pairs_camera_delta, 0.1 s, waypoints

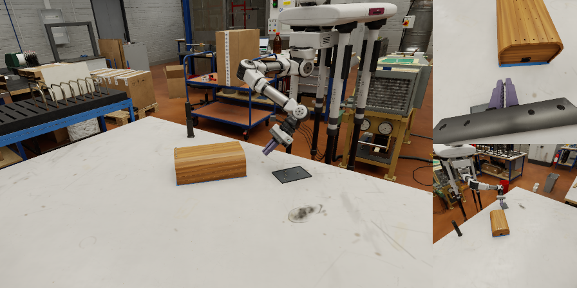R 220 34 1207, -63 74 26, -27 -51 82, 6. Base. Camera 661, -5 -90 -42

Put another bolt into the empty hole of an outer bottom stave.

position x=-32 y=-24 z=+4 rotation rx=-7.5 ry=-2.4 rz=+13.9 grip=-6 | base forward=+1 left=+0 turn_left=+0.0
